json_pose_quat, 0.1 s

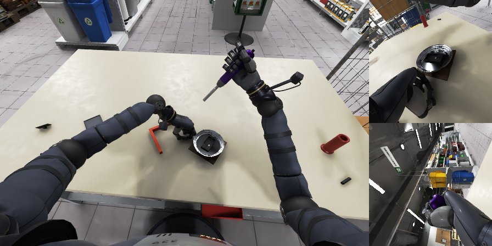R 575 -101 1134, -8 71 70, 98 17 -6, 0, tips 35 61 104, 20 35 72, 5 35 71, -9 32 64, -22 31 61. L 489 24 753, -22 -5 -97, -23 97 0, 0, tips 18 -39 104, 19 -54 106, 7 -44 65, -10 -42 57, -22 -41 52. Base. Camera 124 4 1359, 60 4 -80, 7 -100 0
{"right": {"position": [0.575, -0.101, 1.134], "rotation": [0.711, -0.271, -0.278, -0.586], "gripper": 0.000, "thumb": [0.035, 0.061, 0.104], "index": [0.020, 0.035, 0.072], "middle": [0.005, 0.035, 0.071], "ring": [-0.009, 0.032, 0.064], "little": [-0.022, 0.031, 0.061]}, "left": {"position": [0.489, 0.024, 0.753], "rotation": [0.112, 0.115, -0.987, 0.012], "gripper": 0.000, "thumb": [0.018, -0.039, 0.104], "index": [0.019, -0.054, 0.106], "middle": [0.007, -0.044, 0.065], "ring": [-0.010, -0.042, 0.057], "little": [-0.022, -0.041, 0.052]}, "base": [0.000, 0.000, 0.000]}

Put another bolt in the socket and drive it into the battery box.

{"right": {"position": [0.575, -0.100, 1.135], "rotation": [0.711, -0.272, -0.279, -0.586], "thumb": [0.034, 0.073, 0.097], "index": [0.021, 0.045, 0.054], "middle": [0.006, 0.042, 0.053], "ring": [-0.009, 0.043, 0.053], "little": [-0.023, 0.042, 0.051]}, "left": {"position": [0.488, 0.026, 0.750], "rotation": [0.114, 0.115, -0.987, 0.009], "thumb": [0.018, -0.040, 0.104], "little": [-0.021, -0.040, 0.053]}}
